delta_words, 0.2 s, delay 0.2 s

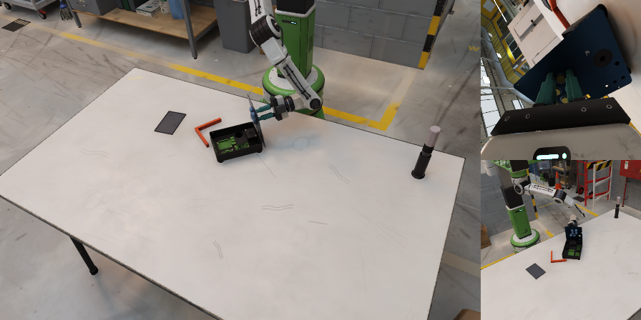R -22 1018 1211, -96 13 -25, 24 87 -44, 23. Base. Camera 1897, -7 73 68, 100 9 0

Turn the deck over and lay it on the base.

R left 15 up 23 near 8 tipaway 4 tipright 15 close 23 B500500500
